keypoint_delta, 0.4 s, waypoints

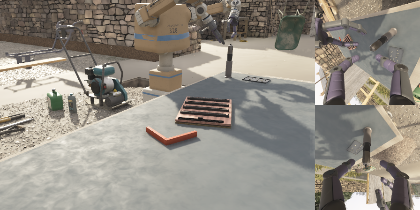R 400 207 1817, 58 81 2, -4 0 100, 62, tips 0 -40 146, 0 39 147. L 468 162 1870, -26 69 -67, 56 67 48, 39, tips 0 28 146, 0 -28 147. Base. Camera 1196, 0 33 95, 100 0 0

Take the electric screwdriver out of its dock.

R509512502499498493500500502t500500500i500500500 L500500500499497499504503503t500500500i500500500 B500500500
